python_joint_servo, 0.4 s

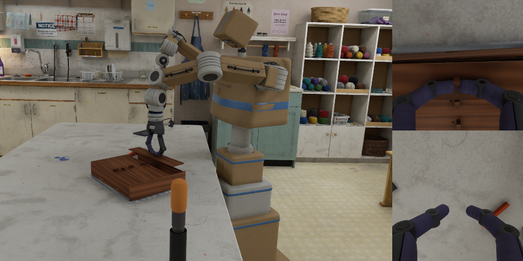R joints 135 39 -120 124 -71 27 80, 331 -272 217, 0 0 -100, -2 100 0, 23, tips 0 -20 145, 0 20 146. L joints 104 6 -122 61 -68 25 75, 494 183 92, 0 0 -100, -32 95 0, 2, tips 0 8 129, 0 -10 130. Torso joints 452. Base. Camera 853 1459 506, -37 -90 -23, -93 38 3
right.servo_j([2.363, 0.674, -2.090, 2.170, -1.234, 0.464, 1.404])
right.gripper.move(0.023)
right.move_thumb(0.000, -0.020, 0.145)
right.move_index(0.000, 0.020, 0.146)
left.servo_j([1.808, 0.111, -2.132, 1.071, -1.183, 0.428, 1.318])
left.gripper.move(0.002)
left.move_thumb(0.000, 0.008, 0.129)
left.move_index(0.000, -0.010, 0.130)
torso.move(0.452)
base.move(0.000, 0.000, 0.000)

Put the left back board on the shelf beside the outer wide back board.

left.servo_j([1.793, 0.119, -2.127, 1.068, -1.169, 0.417, 1.323])
left.gripper.move(0.000)
left.move_thumb(0.000, -0.007, 0.118)
left.move_index(0.000, 0.014, 0.112)
